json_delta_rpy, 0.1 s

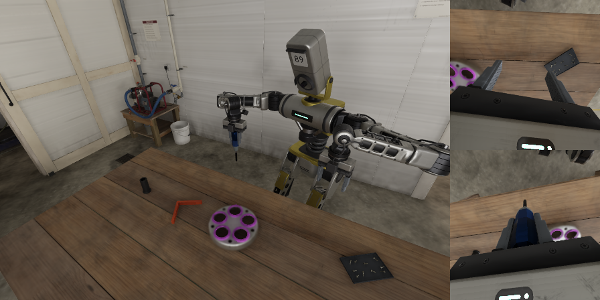R 362 -205 263, 0 0 -100, -39 92 0, 33. L 292 289 262, 0 0 -100, -14 99 0, 82. Base. Camera 976 589 854, -48 -70 -54, -80 60 -7

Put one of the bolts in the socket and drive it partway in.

{"right": {"position": {"x": -1.2, "y": -1.7, "z": 0.1}, "rotation": {"roll": 0.0, "pitch": 0.0, "yaw": -0.2}, "grip": 0.21}, "left": {"position": {"x": 2.0, "y": -1.6, "z": 0.0}, "rotation": {"roll": 0.0, "pitch": 0.0, "yaw": -0.4}}, "base": {"forward": 14.0, "left": 0.5, "turn_left": 2.9}}
